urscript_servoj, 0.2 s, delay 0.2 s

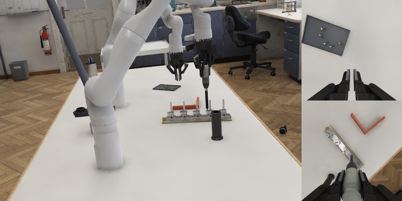R joints 22 40 -33 70 21 75 77, 488 10 226, 0 0 -100, 77 64 0, 32. L joints -8 27 16 118 -11 35 -45, 413 461 95, 1 2 -100, 97 -25 0, 8. Camera 217 -1520 623, 1 95 -31, 99 -4 -10
servoj([0.3771, 0.6954, -0.5724, 1.2288, 0.3690, 1.3171, 1.3393]) # right
rq_move(160) # right
servoj([-0.1412, 0.4744, 0.2721, 2.0668, -0.1841, 0.6085, -0.7859]) # left
rq_move(231) # left

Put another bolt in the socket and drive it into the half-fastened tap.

servoj([0.3774, 0.6950, -0.5725, 1.2265, 0.3686, 1.3200, 1.3398]) # right
rq_move(189) # right
servoj([-0.3012, 0.5143, 0.3139, 2.0458, -0.3514, 0.6551, -0.9357]) # left
rq_move(230) # left
